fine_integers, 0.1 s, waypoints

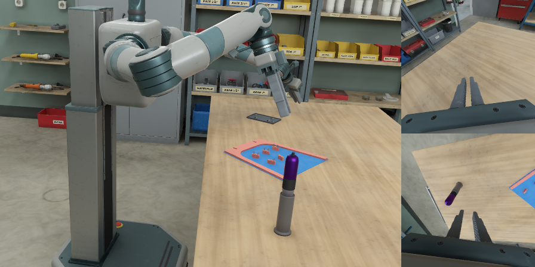R 585 -417 312, 40 -14 -90, 19 98 -6, 27. L 733 640 89, 46 54 -71, 76 -65 0, 12. Base. Camera 487 -1590 632, -10 94 -33, 99 13 6
58532,-41733,31230,2373,27000,-1445,2730,73265,63989,8904,-23959,-11078,-9883,1191,0,0,0

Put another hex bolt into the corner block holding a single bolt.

58522,-41855,31195,2366,27089,-1354,2730,73247,63904,8880,-23951,-11070,-9886,1191,350,-8694,725
